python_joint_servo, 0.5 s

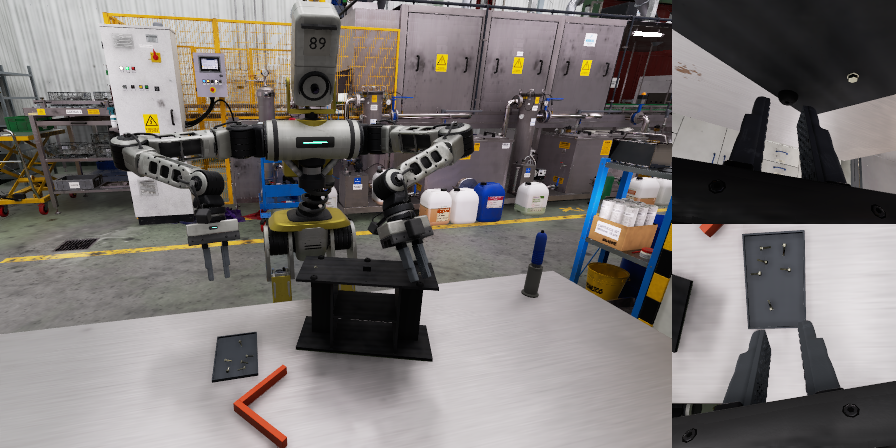R joints 84 73 -96 122 69 -66 -137, 426 -282 184, 34 6 -94, 18 -98 0, 24. L joints 96 29 -108 94 58 -71 -89, 575 143 214, 55 16 -82, -29 96 0, 24. Torso joints 446. Base. Camera 1197 -186 570, -92 21 -34, 22 97 1
right.servo_j([1.465, 1.266, -1.670, 2.127, 1.196, -1.152, -2.384])
right.gripper.move(0.024)
left.servo_j([1.672, 0.503, -1.885, 1.635, 1.005, -1.247, -1.553])
left.gripper.move(0.024)
torso.move(0.446)
base.move(0.000, 0.000, 0.000)

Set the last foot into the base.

right.servo_j([1.465, 1.266, -1.671, 2.127, 1.196, -1.151, -2.384])
left.servo_j([1.737, 0.555, -1.845, 1.910, 1.049, -1.335, -1.532])
left.gripper.move(0.032)
